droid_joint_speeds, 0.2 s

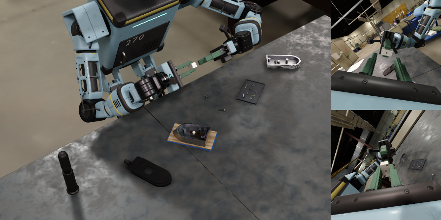R joints 60 21 -22 113 102 -63 3, 462 -14 1060, 0 100 -1, 71 0 -70, 19. L joints 81 50 -56 113 144 -37 66, 463 55 1061, 0 -100 0, -71 -1 -71, 45. Torso joints 397. Base. Camera 1573 -868 2164, -61 40 -69, 58 81 -4

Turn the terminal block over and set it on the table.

[0.02, -0.04, -0.04, -0.01, -0.04, 0.04, 0.04, 0.88, 0.00, 0.00, 0.00, 0.00, 0.00, 0.00, 0.00, 0.59, 0.000, 0.000, 0.000, 0.00]
